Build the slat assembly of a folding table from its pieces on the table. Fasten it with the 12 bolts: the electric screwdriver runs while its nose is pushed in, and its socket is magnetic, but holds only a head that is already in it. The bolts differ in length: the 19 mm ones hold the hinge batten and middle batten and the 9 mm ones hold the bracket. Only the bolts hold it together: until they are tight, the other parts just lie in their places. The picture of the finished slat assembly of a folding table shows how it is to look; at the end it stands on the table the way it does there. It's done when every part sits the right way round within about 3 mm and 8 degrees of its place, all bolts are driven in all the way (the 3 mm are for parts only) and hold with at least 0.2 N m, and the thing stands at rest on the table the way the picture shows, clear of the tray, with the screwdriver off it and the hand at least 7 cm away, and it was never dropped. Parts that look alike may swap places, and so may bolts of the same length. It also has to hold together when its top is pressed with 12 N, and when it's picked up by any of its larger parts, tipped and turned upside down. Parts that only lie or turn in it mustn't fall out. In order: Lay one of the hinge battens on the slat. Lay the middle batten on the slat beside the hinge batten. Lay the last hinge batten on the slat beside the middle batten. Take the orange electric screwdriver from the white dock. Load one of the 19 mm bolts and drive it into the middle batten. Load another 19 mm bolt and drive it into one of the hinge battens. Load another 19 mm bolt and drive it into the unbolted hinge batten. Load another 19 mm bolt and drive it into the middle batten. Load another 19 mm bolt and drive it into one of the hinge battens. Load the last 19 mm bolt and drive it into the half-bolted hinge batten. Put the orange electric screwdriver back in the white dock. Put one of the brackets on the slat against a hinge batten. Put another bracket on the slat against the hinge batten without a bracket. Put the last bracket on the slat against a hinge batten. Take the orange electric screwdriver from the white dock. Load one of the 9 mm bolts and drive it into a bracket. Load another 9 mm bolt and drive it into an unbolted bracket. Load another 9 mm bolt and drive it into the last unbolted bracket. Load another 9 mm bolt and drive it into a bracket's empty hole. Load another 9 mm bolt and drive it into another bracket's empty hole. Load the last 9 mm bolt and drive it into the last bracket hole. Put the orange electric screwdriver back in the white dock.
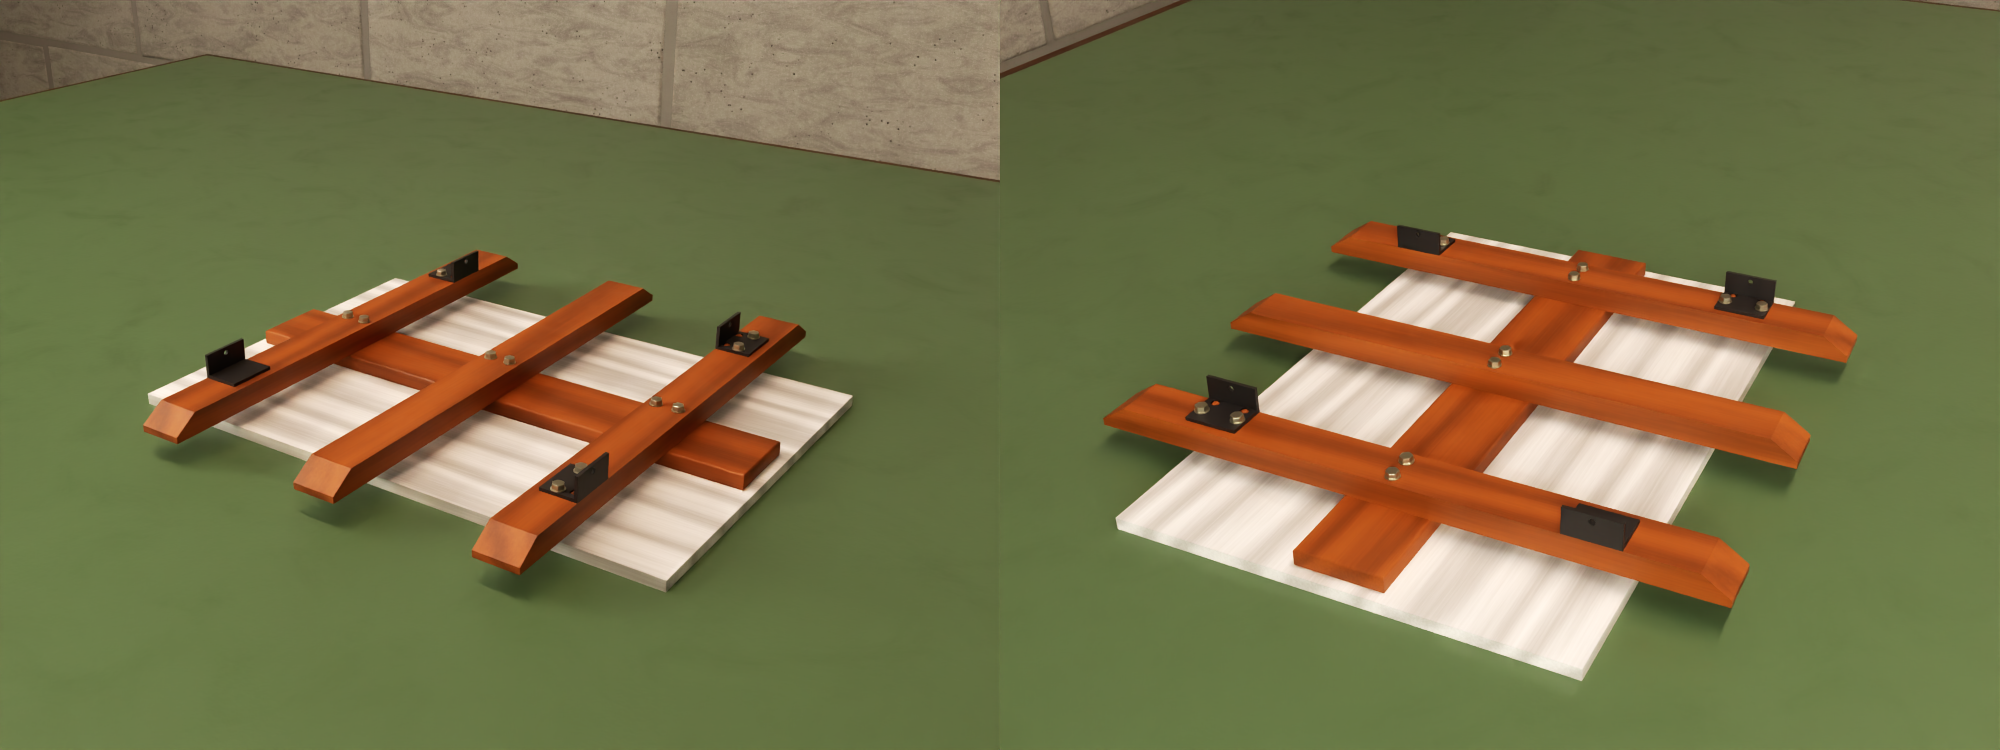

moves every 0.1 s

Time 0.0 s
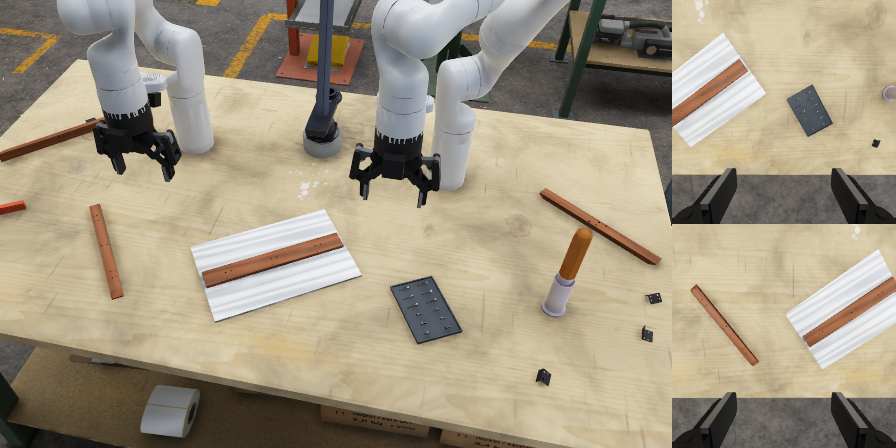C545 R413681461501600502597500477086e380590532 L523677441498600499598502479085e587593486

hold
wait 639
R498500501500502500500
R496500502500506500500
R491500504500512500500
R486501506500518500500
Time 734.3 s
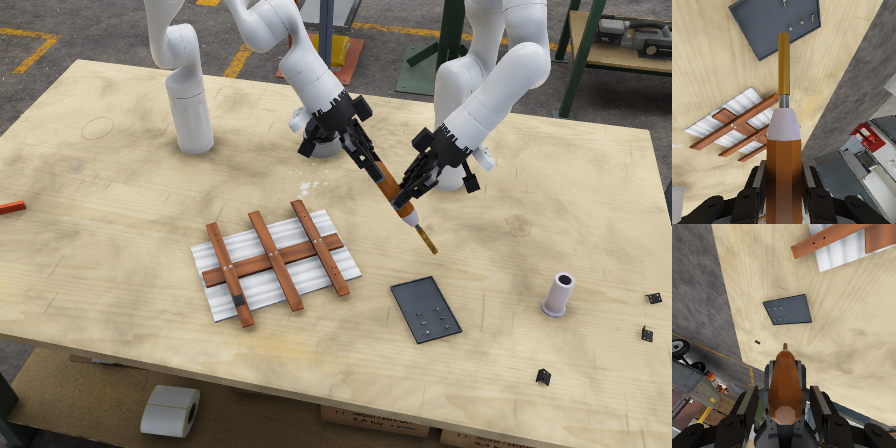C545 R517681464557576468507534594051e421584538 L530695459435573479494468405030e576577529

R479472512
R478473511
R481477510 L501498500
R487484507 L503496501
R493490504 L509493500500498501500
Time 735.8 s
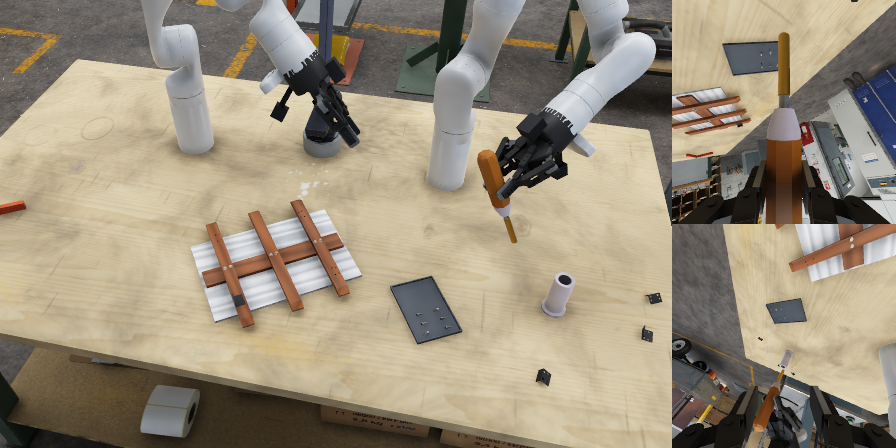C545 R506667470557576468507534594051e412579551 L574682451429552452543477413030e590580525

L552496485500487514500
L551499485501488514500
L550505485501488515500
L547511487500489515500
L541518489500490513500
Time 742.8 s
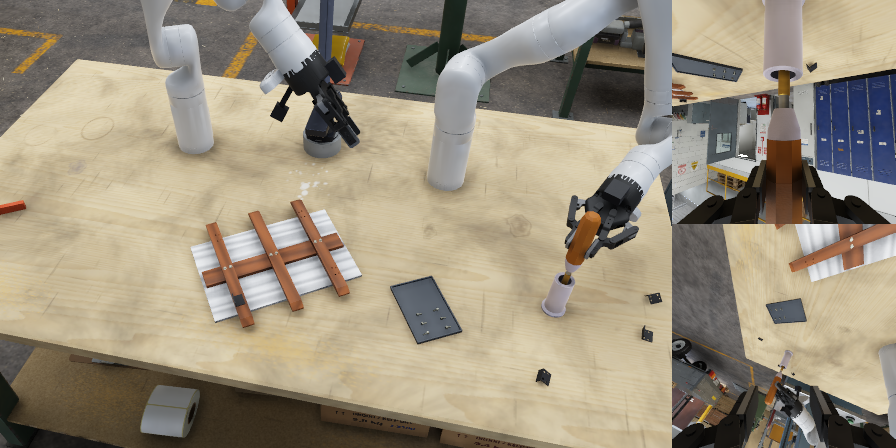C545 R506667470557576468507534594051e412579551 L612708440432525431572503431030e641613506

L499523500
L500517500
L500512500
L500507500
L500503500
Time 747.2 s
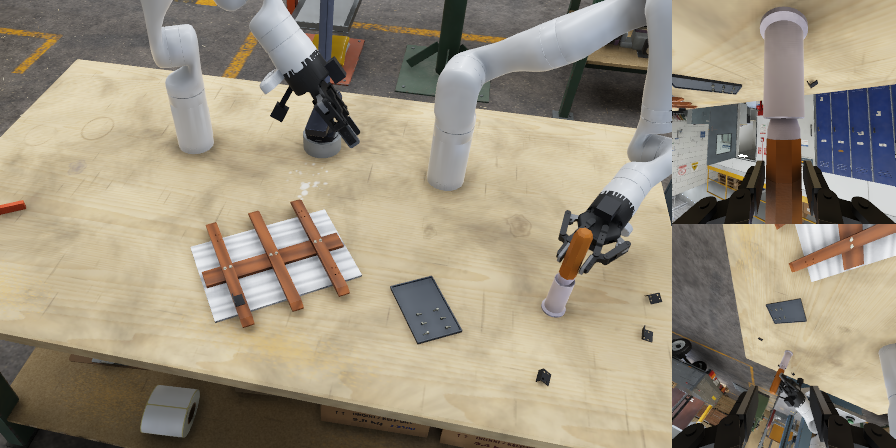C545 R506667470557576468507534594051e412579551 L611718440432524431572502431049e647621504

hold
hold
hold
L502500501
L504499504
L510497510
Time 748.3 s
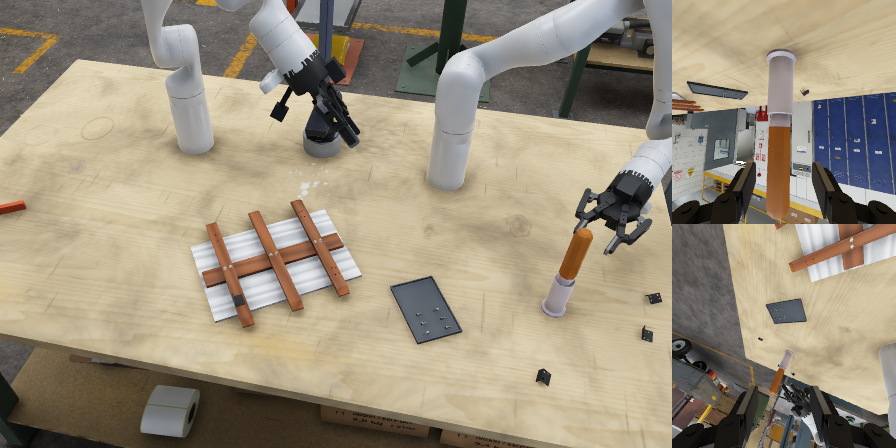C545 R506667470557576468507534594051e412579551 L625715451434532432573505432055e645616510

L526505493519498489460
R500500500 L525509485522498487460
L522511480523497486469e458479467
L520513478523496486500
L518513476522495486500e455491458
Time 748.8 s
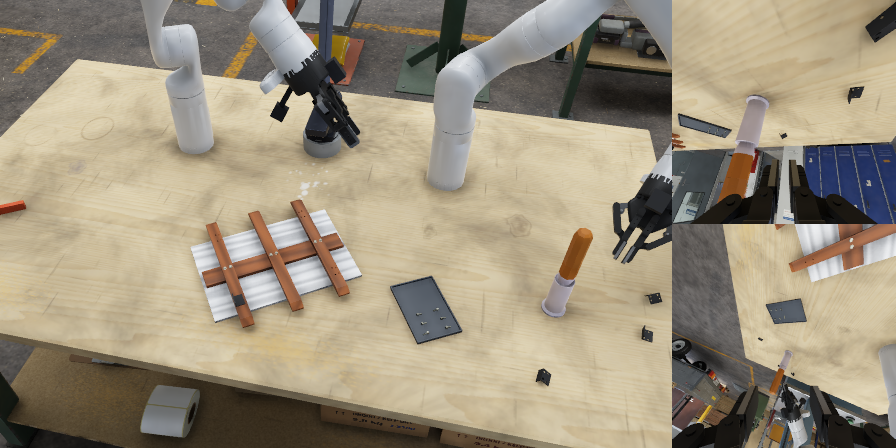C545 R506667470557576469507534594051e412579551 L637718446447565446578513438010e626604497

L517514475521495485500e451498450
L516516475522495484500e449506446
L516519475522494483500e448515443
L515520476521494483500e447525442
L513521479520494484500e450530447
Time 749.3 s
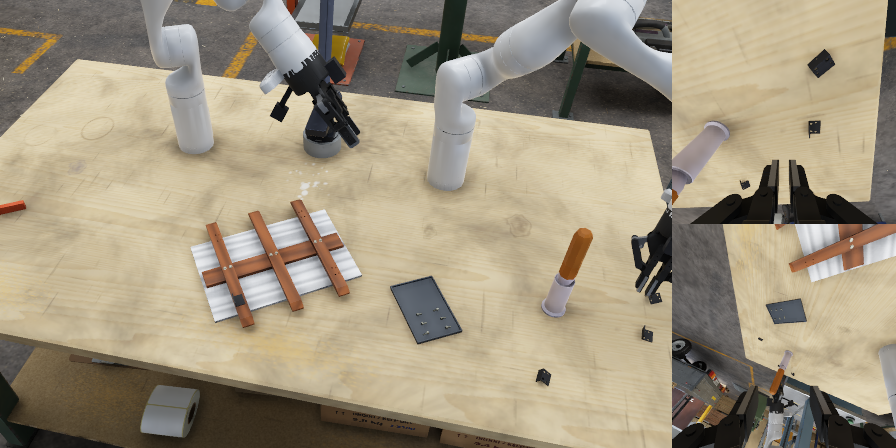C545 R506667470557576468507534594051e412579551 L647727432476594476588511454010e601610470

L510521482519495484500
L507522485515496486500
L506520488511497489500
L504516494507498494500
L501509497503499497500
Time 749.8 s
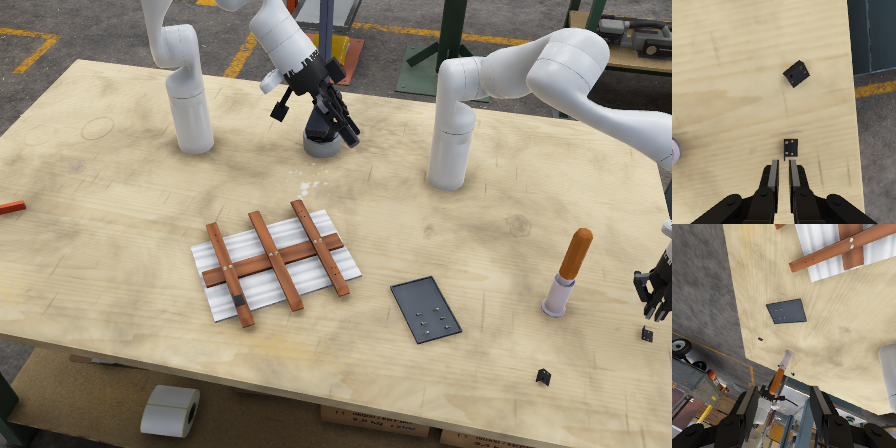C545 R506667470557576468507534594051e412579551 L651736424497600499592502462010e586624453

L501504500
hold
hold
hold
L500500500
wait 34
L499501500
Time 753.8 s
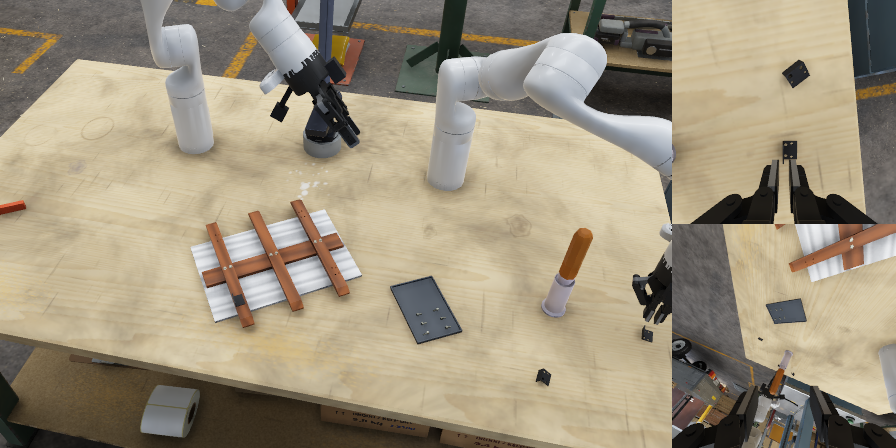C545 R506667470557576469507534594051e412579551 L651737424498600500593502462010e586625452

L499504499
L499509498
L499514499
L499516499
L499516499
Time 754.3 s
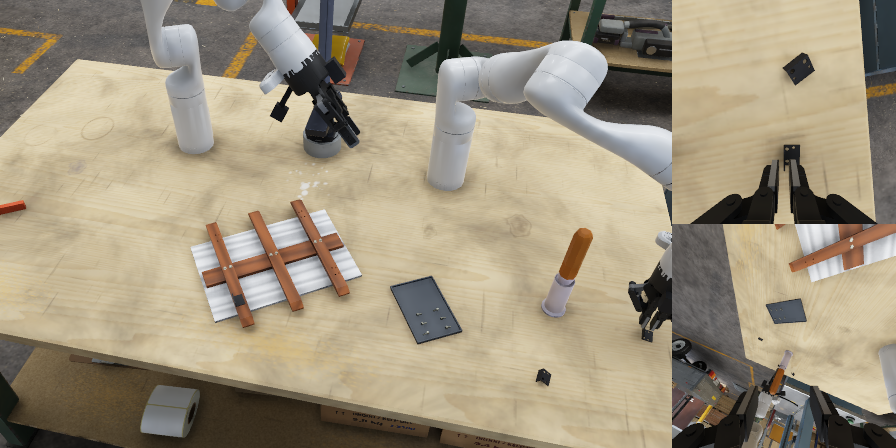C545 R506667470557576468507534594051e412579551 L650741424498600500593502462010e586627451

L500515499
L500512501
L500508500
L500503499500500500500
L500502500
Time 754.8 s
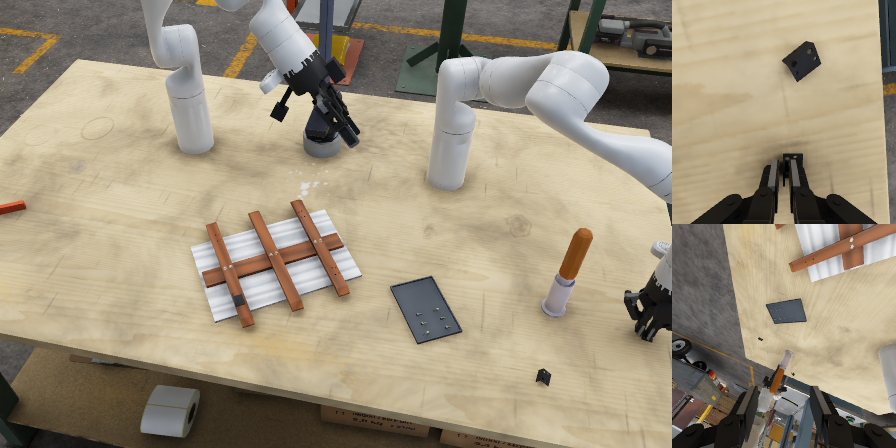C545 R506667470557576468507534594051e412579551 L650748424498600500593502462010e587630449

hold
hold
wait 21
L500500500500500500490
hold
hold
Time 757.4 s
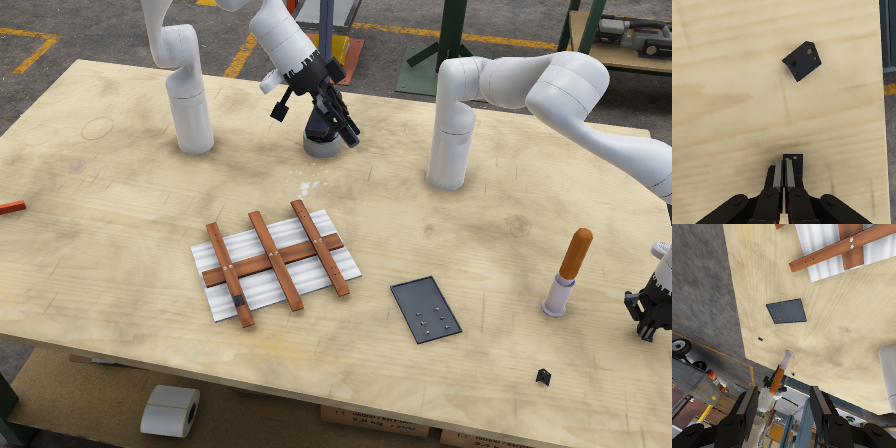C545 R506667470557576468507534594051e412579551 L650748424498600500593502462001e587630449

hold
hold
L500499500
L500498500
L500494500
L500490500
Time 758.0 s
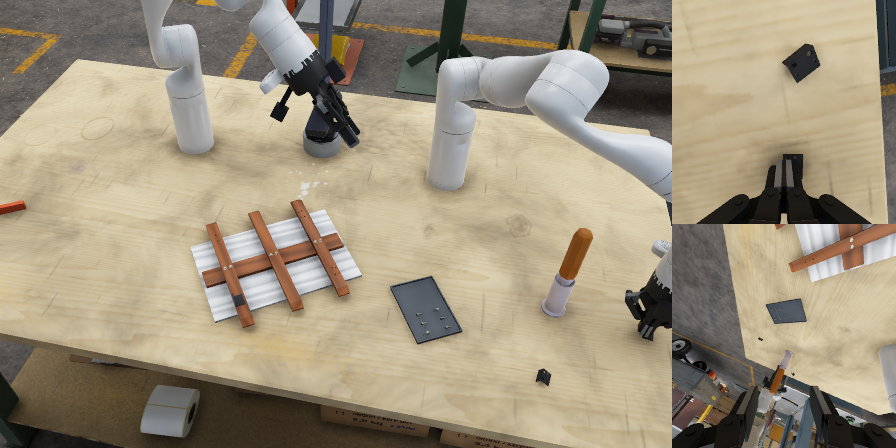C545 R506667470557576468507534594051e412579551 L650746424498600500593502462000e587630449

L500488500
L500487500
L500489500
L500491500
L500496500
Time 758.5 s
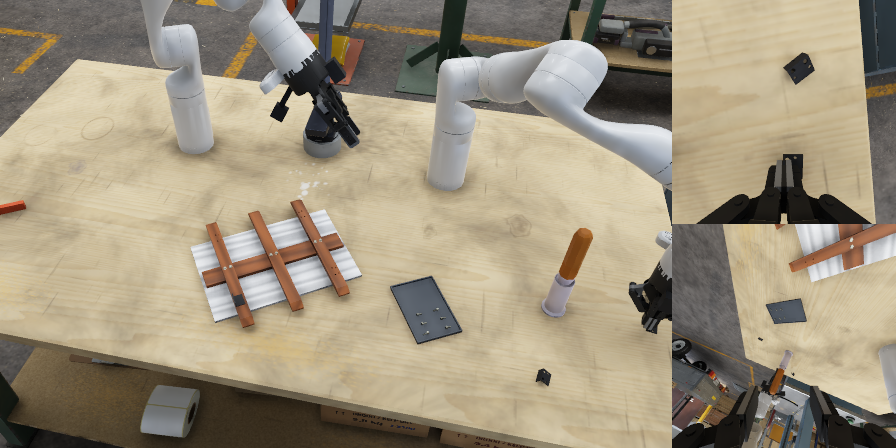C545 R506667470557576469507534594051e412579551 L650741424498600500593502462000e586627451

hold
hold
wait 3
L500499500
hold
hold
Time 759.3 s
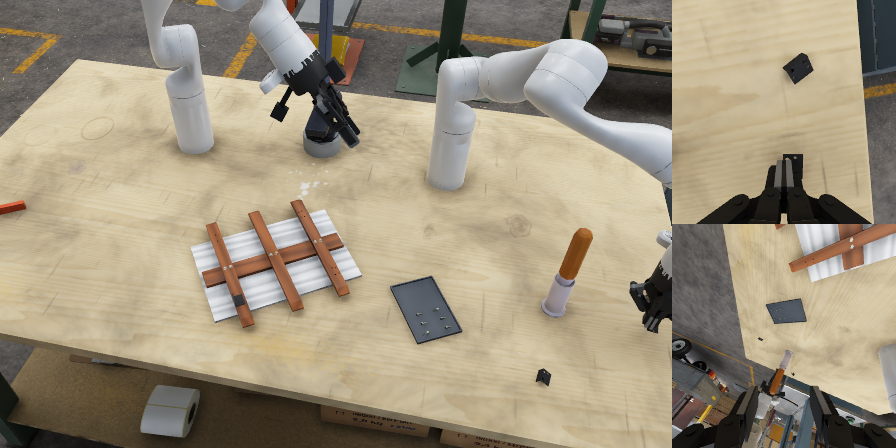C545 R506667470557576468507534594051e412579551 L650740424498600500593502462000e586626451

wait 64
R497497500 L498497497500502500500
R493492501501501501500 L494493493500505500500
R485484502501502501500 L487485486500509500500
R477478505501502501500 L479479481500513500500
R467476505501502502500 L470475478500517500500
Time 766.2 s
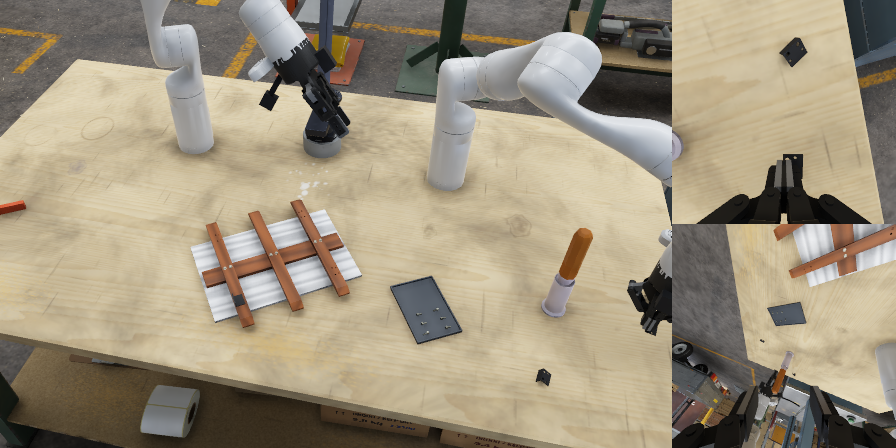C545 R500661471555577468508533594051e410578558 L645735418498600500587502451000e582624453

R461478507502502503500 L464474480501519500500
R456481508503503502500 L459477485501519500500
R454484508503503502500 L456479489500519500500
R452488508502503503500 L454482493500519500500e470484512
R451490509502503503500 L453484496500518500500
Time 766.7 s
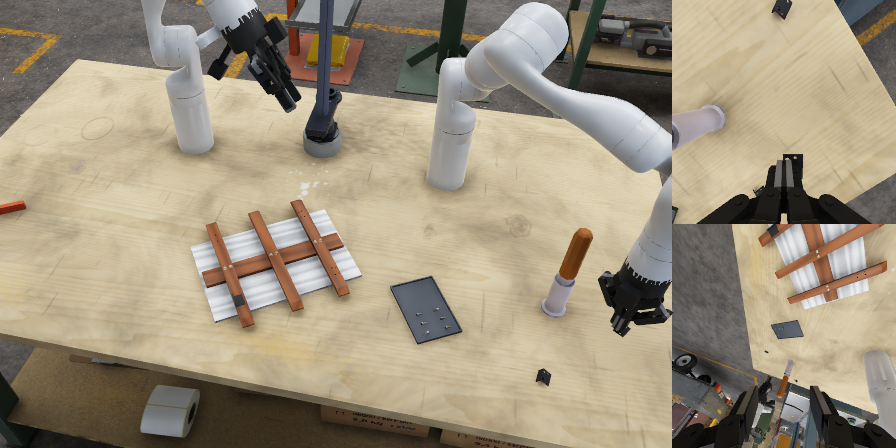C545 R477651475550580468512531594051e406576574 L624722411499600501564502423000e568615458

R451492509502503502500 L451487499500518500500
R451494508503502502500 L451487501500519500500
R451495509503502502500 L450489503501519501500
R450495509502503503500 L450490505501519500500
R450497510502503503500 L450492507500518500500
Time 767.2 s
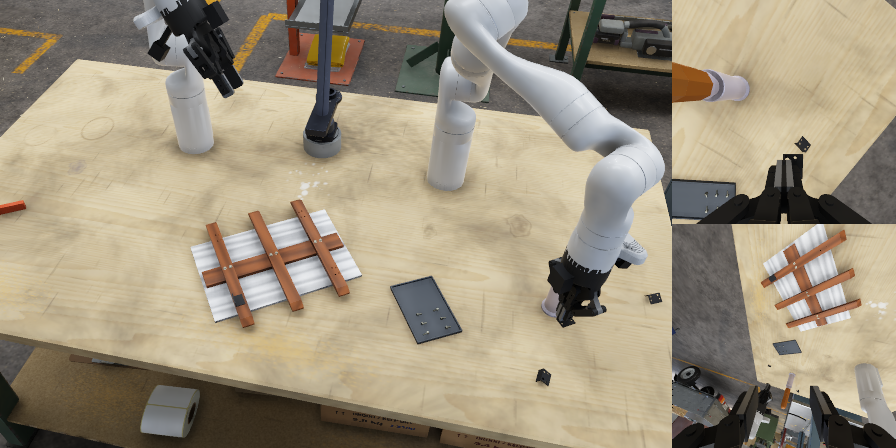C545 R451647481545583468516528595051e407577585 L597716411499600502534502406000e554605468

R450498509502503502500 L449492508500519500500
R450500509502503502500 L451494510500519500500
R449501509502503503500 L450495510500519500500
R449503509503503503500 L450496512501518500500
R450503508502503502500 L450496513501518500500
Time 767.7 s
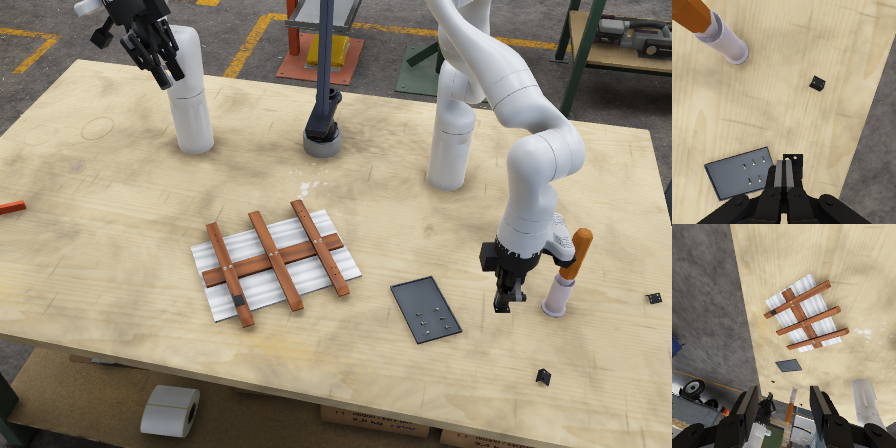C545 R424646486540586468520526594051e409577589 L570713416500600502499502400000e543598480

R450505508502503502500 L451498514500519500500e482492521
R450507508502503503500 L451499515500519500500
R452511508502503503500 L451500515500519501500
R453515508502503502500 L452500517500519501500
R458520508502503502500 L453502519500519500500
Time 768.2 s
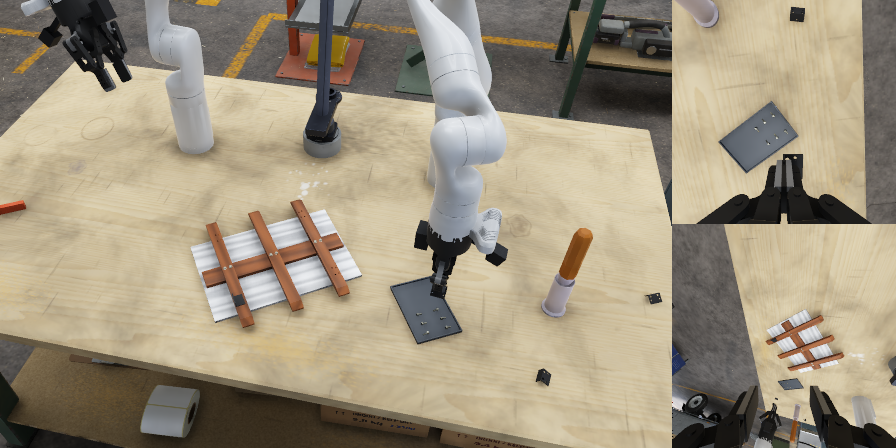C545 R398651490535588468524525594051e409577584 L544712424500600502464502407000e536594491

R465522506502503502500 L453503520500518500500
R475521504501503502500 L454505521500518500500
R484515503 L455506522500519500500
R492508502 L457509525500519500500
R497503500501500501500 L459511527500519501500
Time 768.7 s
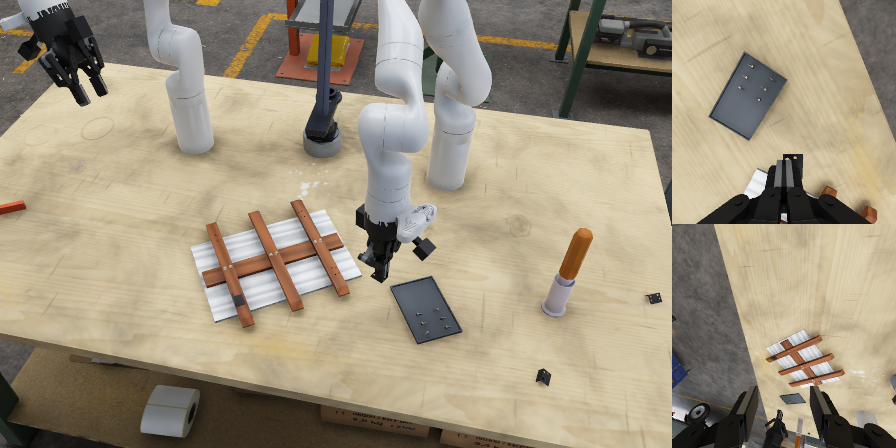C545 R386660493532589468527524593051e408576579 L519715435501600502434503425000e529592499

L463514530500519501500
L468517533500519500500
L475521535499518500500
R500500500 L481525535499517500500
L488528529500514501500
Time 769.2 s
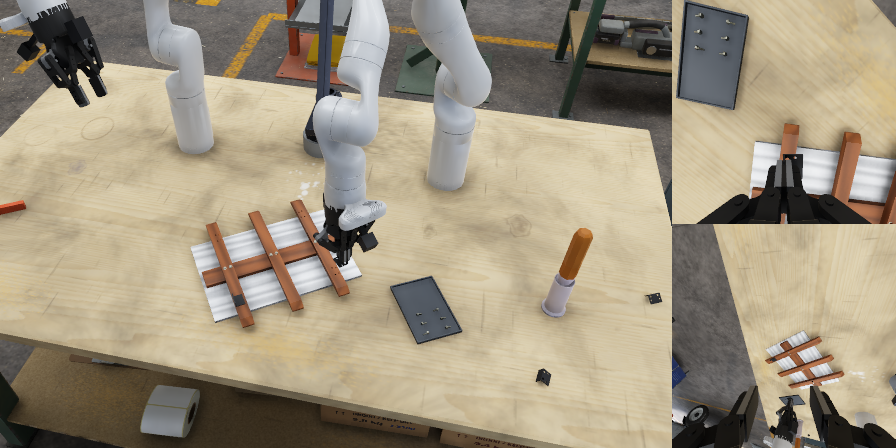C545 R386660492531590468527523593051e407576579 L503726452502600501412502452000e524592505

L494529521500510501500
L498525512500506500500
L500519505
L500513500
L501508500
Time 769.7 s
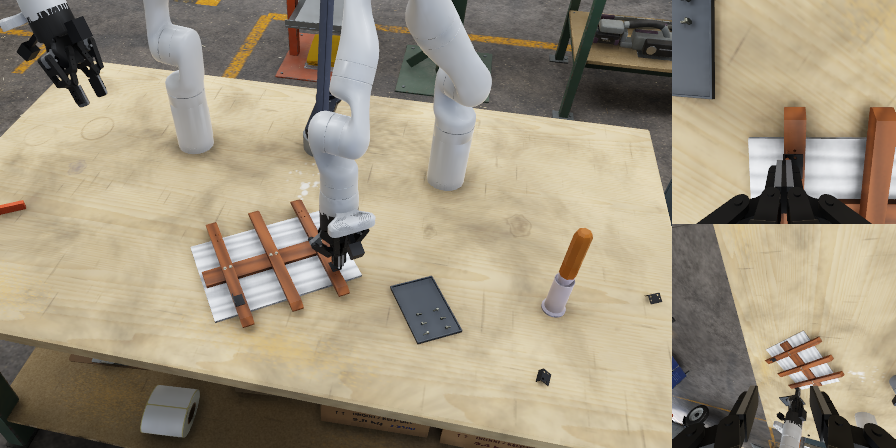C545 R385660493531590468527523593051e407576579 L502738458502600501408502461000e520596502

L500503499
hold
hold
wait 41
L500501500
L499503500
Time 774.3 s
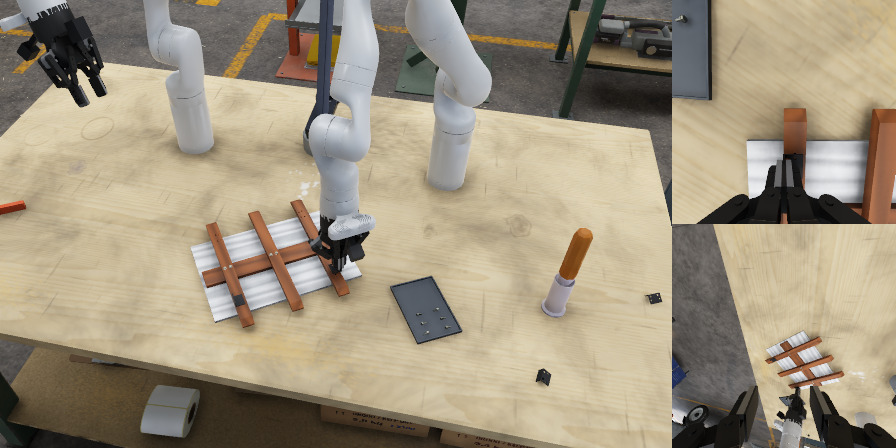C545 R385660493531590468527523593051e407576579 L502739458502600501408502461000e520596501

L499504501501500500500
L500503500
L500503500
L500503500
L500503501
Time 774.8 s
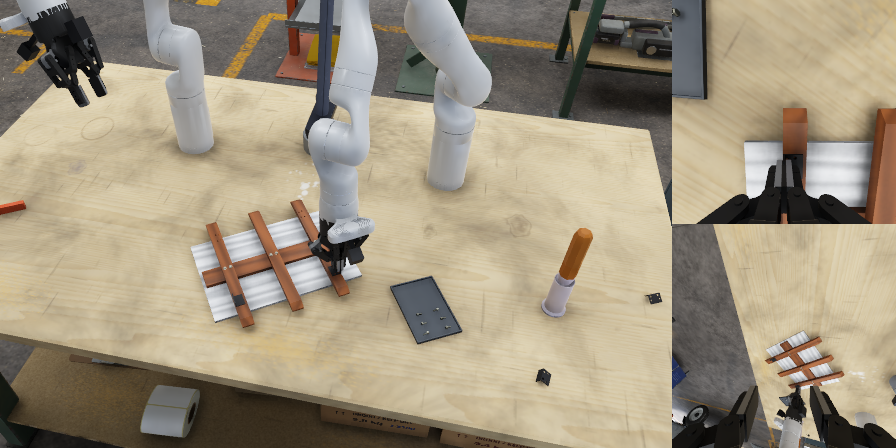C545 R385660493531590468527523593051e407576579 L501741458502600502408502461000e519598500

hold
L500501500
L500501500
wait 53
L500501500500500500514
L500501500500500500503
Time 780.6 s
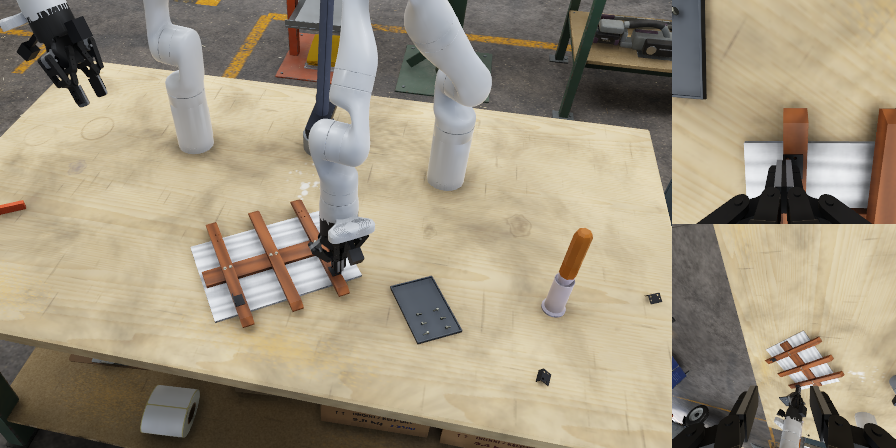C545 R385660493531590468527523593051e407576579 L501741458502600502408502461000e519598500

hold
L500500500
L500497500
L500491500
L500483499
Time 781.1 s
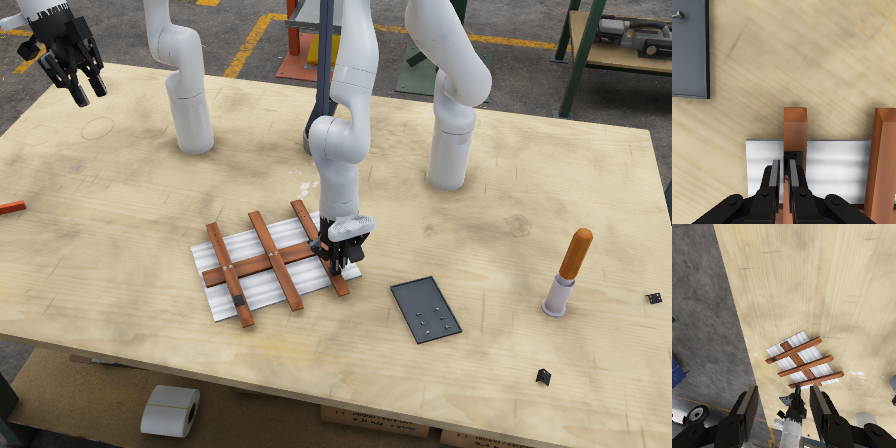C545 R385660493531590468527523593051e407576579 L501740458502600502408502461008e519597501

L503476497500499500500
L507470494499498499500
L516467490499495498500e512488517
L525468484499492496500
L534474477498491496500
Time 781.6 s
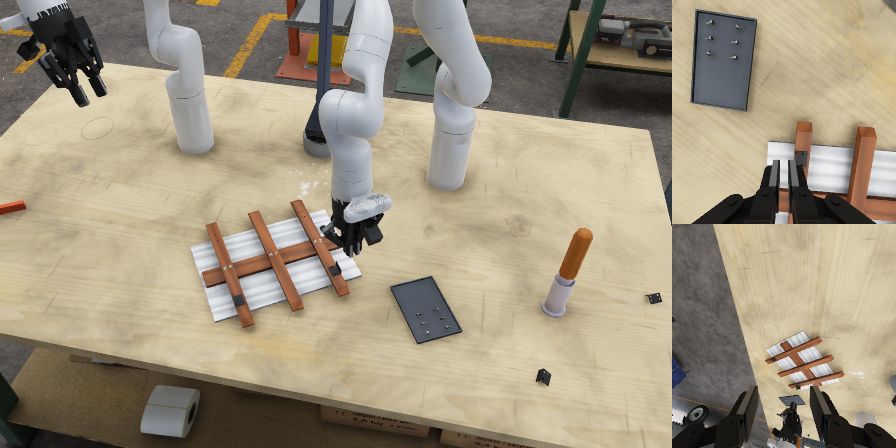C545 R385660493531590469527523593051e407576579 L510722453505600500412504453008e526590508

L539481474498491496500
L545487472498490495500
L546491470497490495530
L547495470497490495500
L547498469497490496500
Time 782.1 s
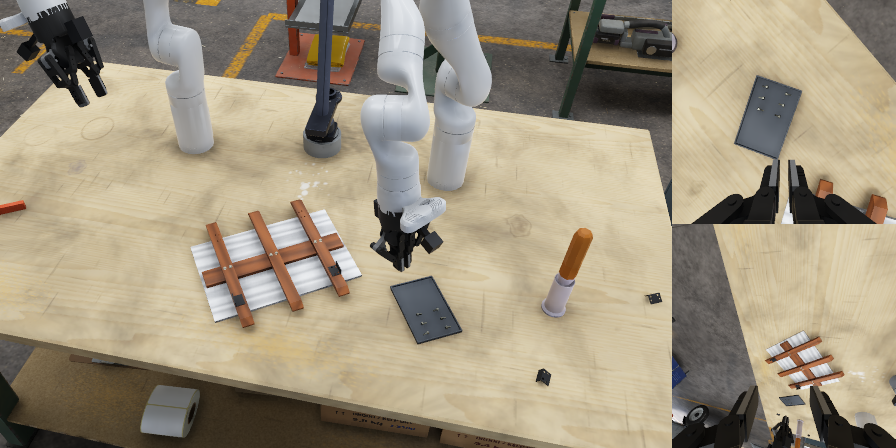C545 R385660493531590468527523593051e407576579 L534717437513599496422508438016e531590504

L546500469497490496500
L547502470496490496500
L546504471496490496500
L546505471496490496500
L545507471496490497500
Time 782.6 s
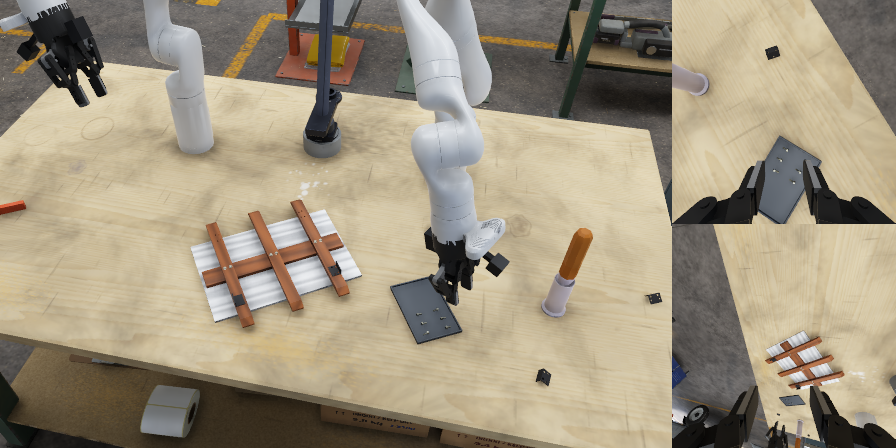C545 R385660493531590468527523593051e407576579 L558718422520598493436508424038e533594493

L546509471495490497500
L546512471495490496500
L543515472495491496500
L541519473495491497500
L539523475495491497500
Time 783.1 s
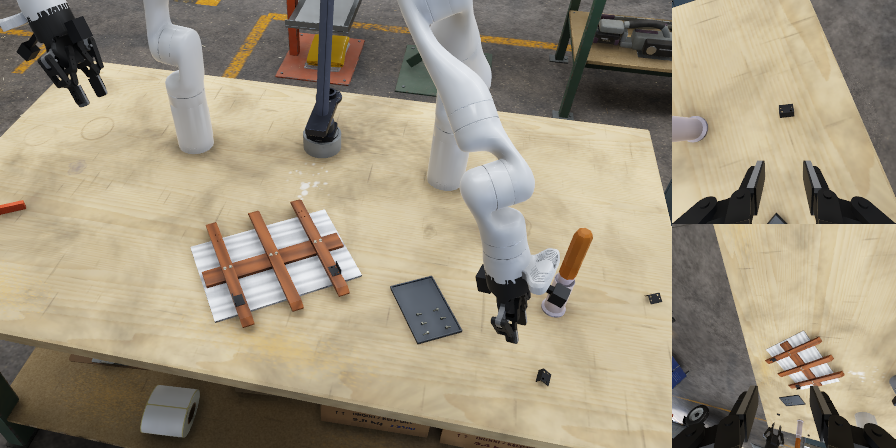C545 R385660493531590468527523593051e407576579 L582726407528596490451505413038e536603477

L532526479495492497500
L525526485496494498500
L516521490497496499500
L508514495
L502506498
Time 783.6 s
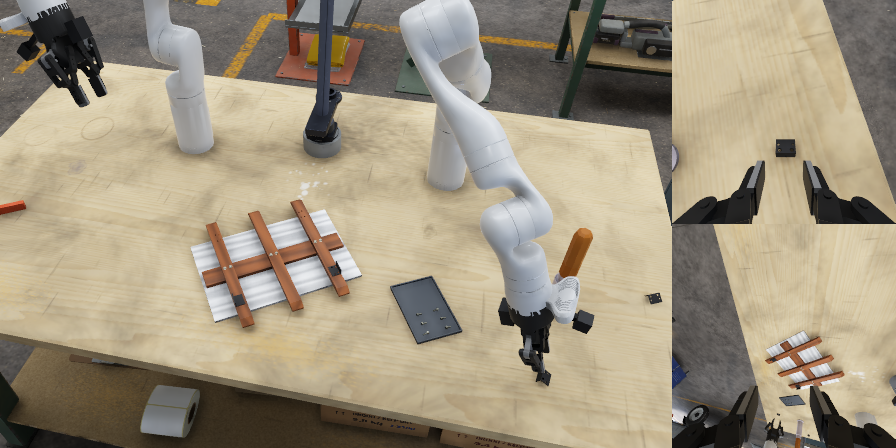C545 R385660493531590468527523593051e407576579 L592737401531594488459502409038e538613465

hold
L499500500
hold
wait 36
L500501500
L500503499
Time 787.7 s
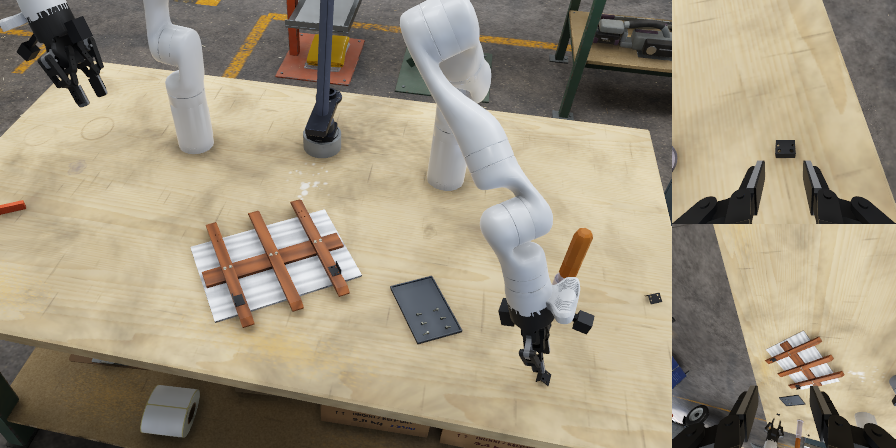C545 R385660493531590468527523593051e407576579 L592737401531594487458502409038e538613465

L501506499
L503510498
L504514497
L505516497500499500500
L505514497
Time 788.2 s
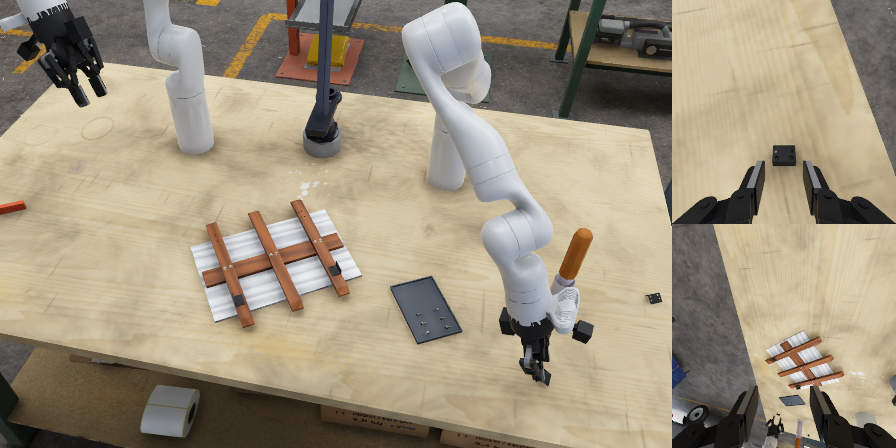C545 R385660493531590468527523593051e407576579 L593742400531594488459502409038e539617461

L504511498
L501508499
L501504499
L501502500
L501501500
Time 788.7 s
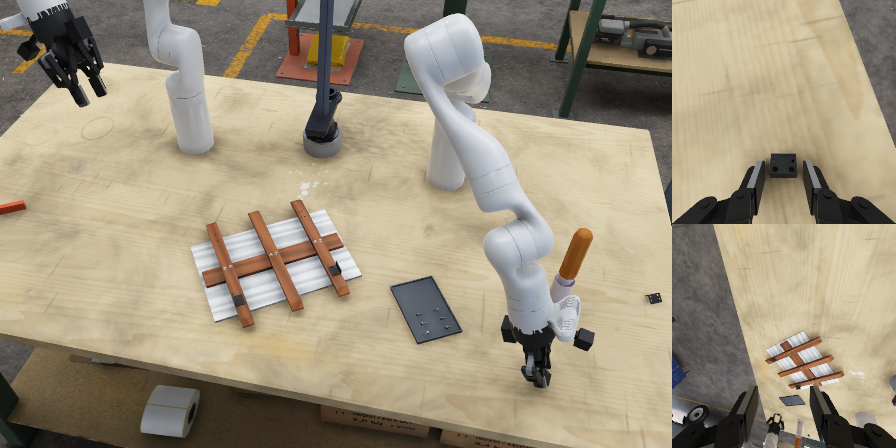C545 R385660493531590468527523593051e407576579 L595747399531594488459502409038e540619459

hold
hold
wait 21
L500500500500500500462
hold
hold
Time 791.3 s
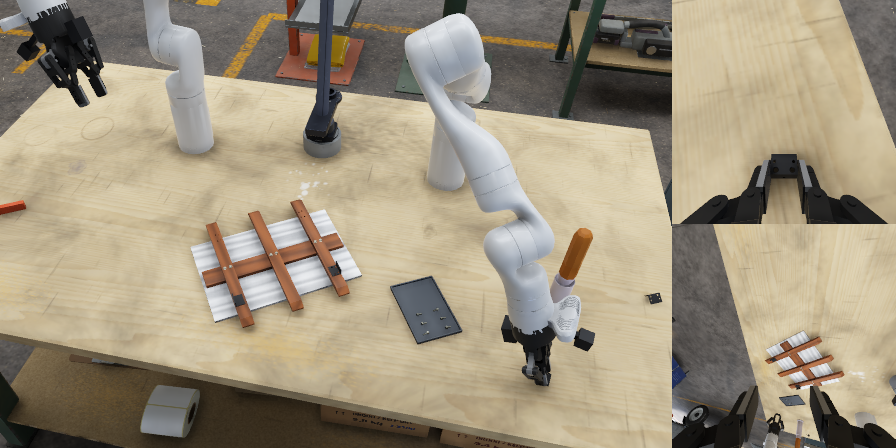C545 R385660493531590468527523593051e407576579 L595747399531594488459502409026e540619459

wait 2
L500499500
L500497500
L500492500
L500489500
L500487500
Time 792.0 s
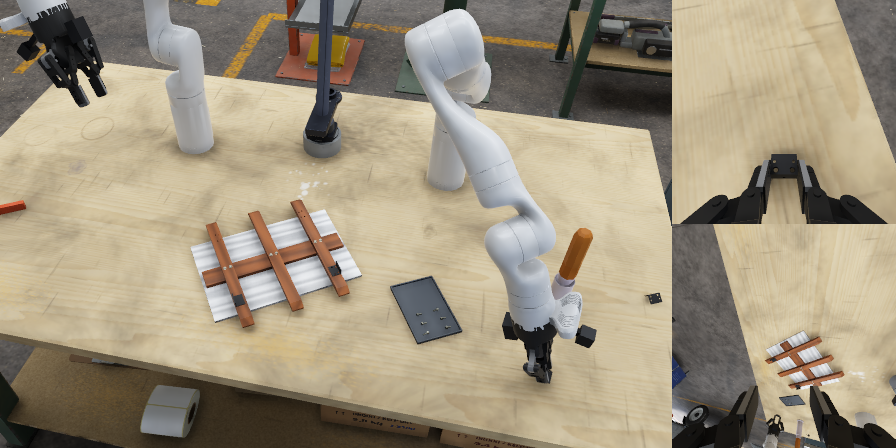C545 R385660493531590468527523593051e407576579 L595744399531594488459502409026e540618461

L500487500
L500489499
L500494500
L500497500
hold
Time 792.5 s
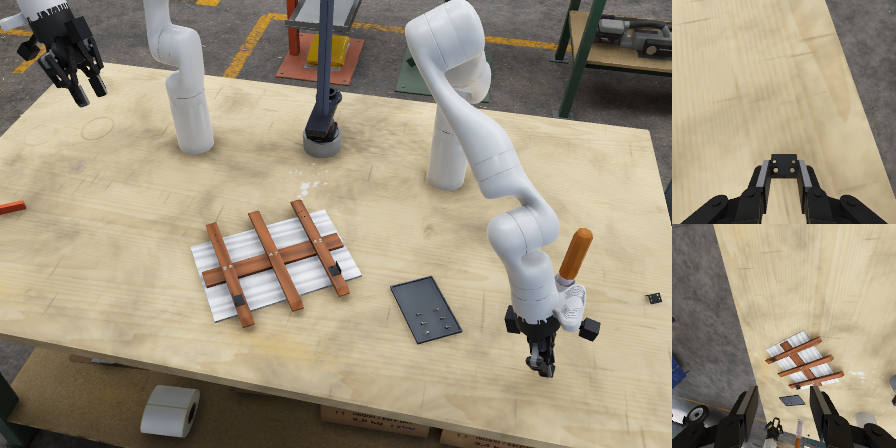C545 R385660493531590468527523593051e407576579 L595740399531594488459502409026e540615463

hold
hold
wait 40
R501499500500501500500 L499499500
R504497498501502498500 L496495501500500502500
R509494494503504496500 L492490503500499505500
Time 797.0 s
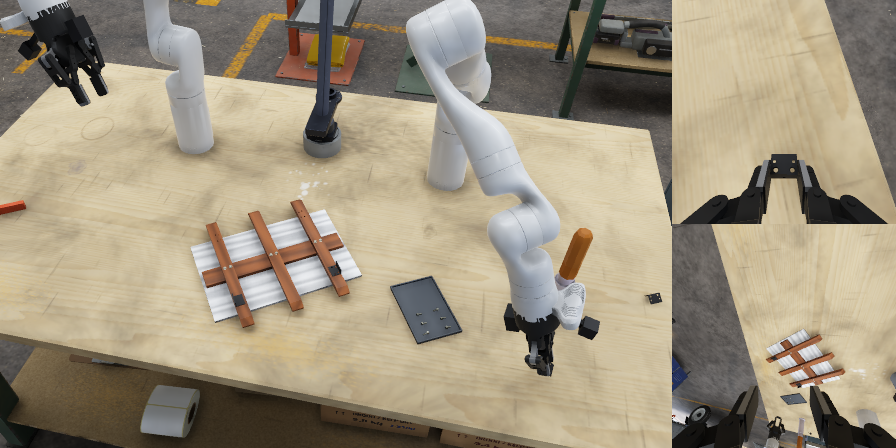C545 R387659492532589469530522593051e408576579 L594738399529595488459501409026e541614463

R516492488506508493500 L485482506501498510500
R524490483508511490500 L476477510501497514500
R530495479509513488500 L469474512502497517500
R533500477510513487500 L465477516503497518500
R536507476511513487500 L461478517503496519500
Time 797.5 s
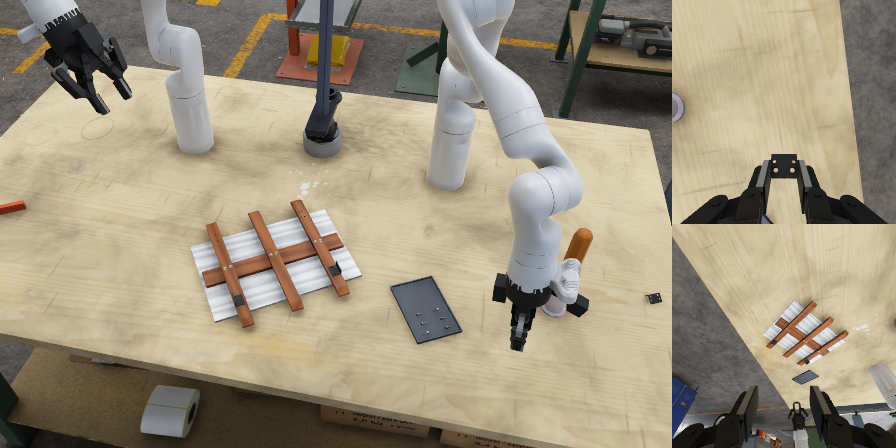C545 R401657482544586475552499586051e405577572 L579727406503600491465493406026e551603472

R537512475511514487500 L456480518503496520500
R538516475512514487500 L454484519504496520500
R537517475513514488460 L454485519504496520500e514491509
R537518476513513488500 L453485519505497521500
R536520477514513488500 L453486520505497521500
